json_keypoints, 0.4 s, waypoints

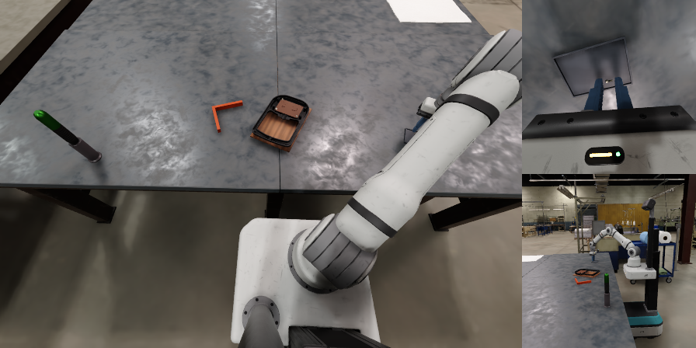R 546 -439 30, 0 1 -100, 49 87 0, 18. Base. Camera -11 152 658, 48 2 -88, 4 -100 0
{"arm": {"points": [546.0, -439.9, 150.2, 536.5, -456.0, 30.1, 555.1, -422.6, 30.3]}, "base": [0.0, 0.0, 0.000]}

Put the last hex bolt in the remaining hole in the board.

{"arm": {"points": [544.8, -439.5, 136.0, 535.5, -455.8, 16.0, 554.0, -422.5, 16.1]}, "base": [0.1, 0.0, 0.000]}
